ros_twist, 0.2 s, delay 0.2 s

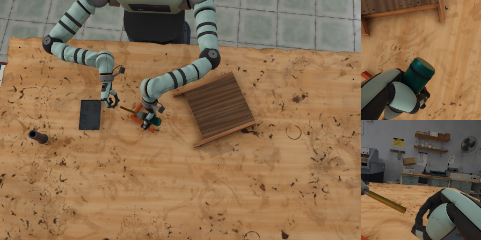R 639 -122 114, 52 48 -70, 83 -49 28, 0, tips 15 33 90, 17 42 91, 5 37 58. L 734 14 146, 81 -44 -40, 30 -29 91, 0, tips 15 -43 99, 20 -44 104, 4 -34 100. Base. Camera 1035 175 1466, -25 -1 -97, -5 100 1

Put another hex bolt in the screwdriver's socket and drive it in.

right_twist: {linear: {x: -0.002, y: -0.009, z: -0.005}, angular: {x: 0.00, y: 0.00, z: 0.00}}
right_gripper: {position: 0.000}
right_thumb: {thumb_x: 0.000, thumb_y: 0.000, thumb_z: 0.000}
right_index: {index_x: 0.000, index_y: 0.000, index_z: 0.000}
right_middle: {middle_x: 0.000, middle_y: 0.000, middle_z: 0.000}
left_twist: {linear: {x: -0.012, y: 0.005, z: 0.008}, angular: {x: 0.00, y: 0.00, z: 0.00}}
left_gripper: {position: 0.000}
left_thumb: {thumb_x: 0.000, thumb_y: 0.000, thumb_z: 0.000}
left_index: {index_x: 0.000, index_y: 0.000, index_z: 0.000}
left_middle: {middle_x: 0.000, middle_y: 0.000, middle_z: 0.000}
cmd_vel: {linear: {x: 0.000, y: 0.000}, angular: {z: 0.00}}
